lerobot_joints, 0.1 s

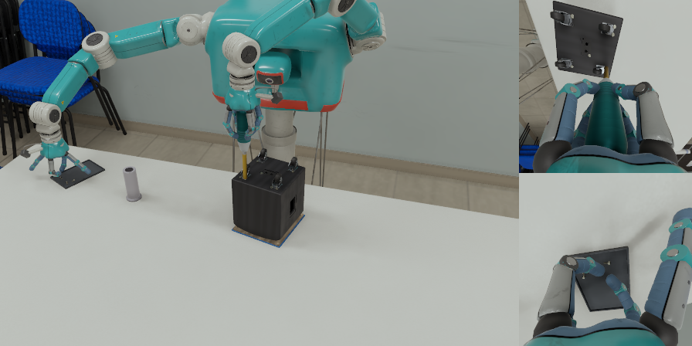R joints 17 79 -37 69 -92 66 -16, 353 -660 786, 0 0 -100, -100 -9 0, 8, tips 0 -11 111, 96 0 108, 0 11 111, -96 0 109. L joints 132 15 -127 66 -25 67 84, 488 -8 1074, 0 0 -100, 78 62 0, 26, tips 0 20 122, 20 0 122, 0 -20 122, -21 0 122. Torso joints 459. Base. Camera 1589 264 1693, -82 -17 -55, -20 98 -1
{"right_j1.pos": 17.5, "right_j2.pos": 79.4, "right_j3.pos": -37.3, "right_j4.pos": 69.2, "right_j5.pos": -91.6, "right_j6.pos": 66.5, "right_j7.pos": -16.0, "right_grip.pos": 7, "right_thumb_x.pos": 0.0, "right_thumb_y.pos": -10.9, "right_thumb_z.pos": 111.1, "right_index_x.pos": 96.1, "right_index_y.pos": 0.0, "right_index_z.pos": 108.5, "right_middle_x.pos": 0.0, "right_middle_y.pos": 10.8, "right_middle_z.pos": 110.9, "right_ring_x.pos": -96.0, "right_ring_y.pos": 0.0, "right_ring_z.pos": 108.8, "left_j1.pos": 131.6, "left_j2.pos": 14.7, "left_j3.pos": -127.5, "left_j4.pos": 66.3, "left_j5.pos": -24.6, "left_j6.pos": 66.5, "left_j7.pos": 84.4, "left_grip.pos": 21, "left_thumb_x.pos": 0.0, "left_thumb_y.pos": 19.7, "left_thumb_z.pos": 121.8, "left_index_x.pos": 19.6, "left_index_y.pos": 0.0, "left_index_z.pos": 122.1, "left_middle_x.pos": 0.0, "left_middle_y.pos": -19.8, "left_middle_z.pos": 122.3, "left_ring_x.pos": -20.9, "left_ring_y.pos": 0.0, "left_ring_z.pos": 121.7, "t1.pos": 459.0, "forward.pos": 0.0, "left.pos": 0.0, "turn_left.pos": 0.0}

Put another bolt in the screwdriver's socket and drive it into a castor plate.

{"right_j1.pos": 17.5, "right_j2.pos": 79.4, "right_j3.pos": -37.3, "right_j4.pos": 69.2, "right_j5.pos": -91.6, "right_j6.pos": 66.6, "right_j7.pos": -16.0, "right_grip.pos": 7, "right_thumb_x.pos": 0.0, "right_thumb_y.pos": -10.4, "right_thumb_z.pos": 111.4, "right_index_x.pos": 96.3, "right_index_y.pos": 0.0, "right_index_z.pos": 108.2, "right_middle_x.pos": 0.0, "right_middle_y.pos": 11.0, "right_middle_z.pos": 111.1, "right_ring_x.pos": -95.7, "right_ring_y.pos": 0.0, "right_ring_z.pos": 108.4, "left_j1.pos": 130.7, "left_j2.pos": 15.1, "left_j3.pos": -126.2, "left_j4.pos": 66.5, "left_j5.pos": -26.4, "left_j6.pos": 66.7, "left_j7.pos": 85.4, "left_grip.pos": 9, "left_thumb_x.pos": 1.0, "left_thumb_y.pos": -10.3, "left_thumb_z.pos": 101.8, "left_index_x.pos": -22.3, "left_index_y.pos": 2.0, "left_index_z.pos": 84.1, "left_middle_x.pos": 2.0, "left_middle_y.pos": 21.2, "left_middle_z.pos": 88.3, "left_ring_x.pos": 19.1, "left_ring_y.pos": 3.0, "left_ring_z.pos": 88.7, "t1.pos": 458.4, "forward.pos": -0.2, "left.pos": 0.0, "turn_left.pos": 0.0}
